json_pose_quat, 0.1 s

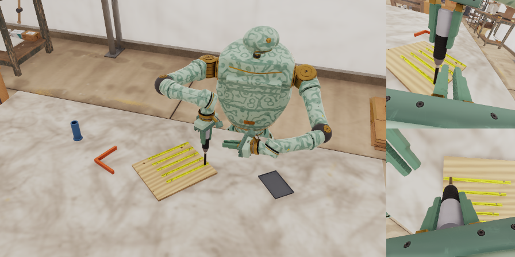R 559 -165 174, 0 0 -100, 89 -46 0, 31. L 546 -77 154, -18 -96 -21, -98 18 -1, 10. Base. Camera 1832 58 1240, -77 -17 -61, -22 98 0
{"right": {"position": [0.559, -0.165, 0.174], "rotation": [0.001, -0.856, -0.518, 0.000], "gripper": 0.031}, "left": {"position": [0.546, -0.077, 0.154], "rotation": [0.483, 0.495, -0.599, 0.403], "gripper": 0.010}, "base": [0.000, 0.000, 0.000]}

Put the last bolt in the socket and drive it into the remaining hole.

{"right": {"position": [0.558, -0.165, 0.172], "gripper": 0.021}, "left": {"rotation": [0.483, 0.495, -0.599, 0.404]}}
